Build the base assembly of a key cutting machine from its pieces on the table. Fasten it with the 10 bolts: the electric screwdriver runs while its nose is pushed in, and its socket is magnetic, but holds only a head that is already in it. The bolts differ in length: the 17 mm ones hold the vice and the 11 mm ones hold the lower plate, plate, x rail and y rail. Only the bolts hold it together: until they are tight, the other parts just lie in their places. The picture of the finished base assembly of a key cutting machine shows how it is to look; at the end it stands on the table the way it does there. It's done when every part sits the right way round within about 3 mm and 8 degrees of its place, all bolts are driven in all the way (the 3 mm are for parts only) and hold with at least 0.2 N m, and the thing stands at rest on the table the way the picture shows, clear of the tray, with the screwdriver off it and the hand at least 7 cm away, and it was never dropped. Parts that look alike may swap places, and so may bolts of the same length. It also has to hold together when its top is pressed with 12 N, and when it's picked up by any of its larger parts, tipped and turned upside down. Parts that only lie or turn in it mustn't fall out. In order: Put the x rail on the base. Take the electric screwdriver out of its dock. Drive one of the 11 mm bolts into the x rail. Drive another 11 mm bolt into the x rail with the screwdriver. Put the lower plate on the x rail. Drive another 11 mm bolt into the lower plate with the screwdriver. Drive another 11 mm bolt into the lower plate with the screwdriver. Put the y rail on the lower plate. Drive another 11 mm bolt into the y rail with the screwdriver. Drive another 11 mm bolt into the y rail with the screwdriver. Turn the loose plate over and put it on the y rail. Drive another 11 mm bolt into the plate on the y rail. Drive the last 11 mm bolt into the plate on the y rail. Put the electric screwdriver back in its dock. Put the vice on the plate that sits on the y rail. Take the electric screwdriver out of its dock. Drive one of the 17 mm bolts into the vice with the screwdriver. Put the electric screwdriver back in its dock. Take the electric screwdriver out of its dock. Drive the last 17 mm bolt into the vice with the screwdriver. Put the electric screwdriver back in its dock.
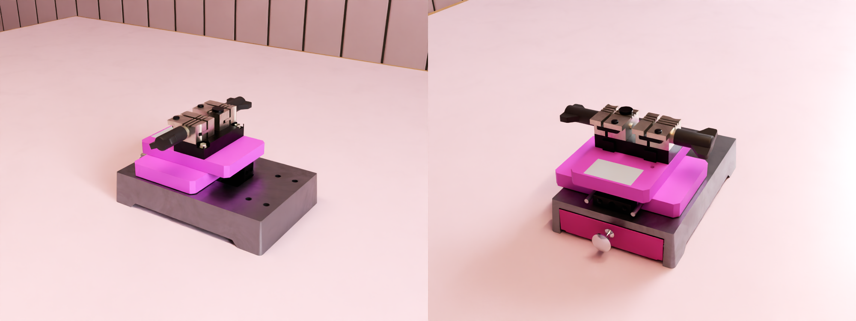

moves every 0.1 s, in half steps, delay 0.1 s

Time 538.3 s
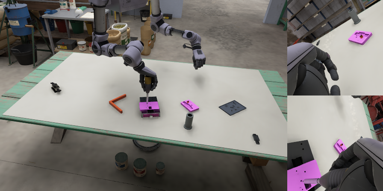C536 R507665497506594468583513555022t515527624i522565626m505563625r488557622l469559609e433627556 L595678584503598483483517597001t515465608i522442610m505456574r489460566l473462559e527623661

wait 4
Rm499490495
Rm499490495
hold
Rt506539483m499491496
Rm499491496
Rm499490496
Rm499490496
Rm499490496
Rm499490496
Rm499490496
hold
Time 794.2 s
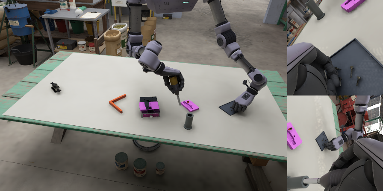C536 R542649472536585462582490556019t516529624i522564626m505562625r488555622l470557609e487628549 L647708503500600500587500550000t512452606i521454608m505457574r489459565l473462559e627615562

L494498510
L496492507
L497480505
L501462498
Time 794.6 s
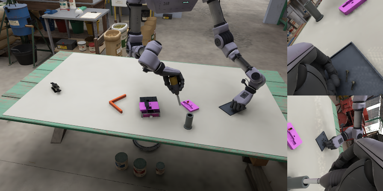C536 R542649472536585462582490556019t515529624i522564626m505562625r488555622l470557609e487628549 L646707505500600500587500550000t512452606i521454608m505457574r489460566l473462559e626617567

L505456495
Rt505539482 L506460492
L505476495
L501490496
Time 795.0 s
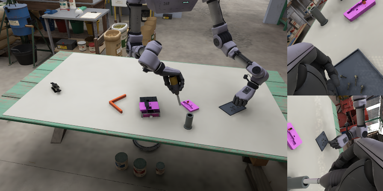C536 R542650472536585462582490556019t515529624i522564626m505562625r488555622l470557609e487628549 L647698504501600500587499550000t512452606i521454608m505457574r489460566l473462559e626619573

hold
hold
L500500500
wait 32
Rt506539482
hold
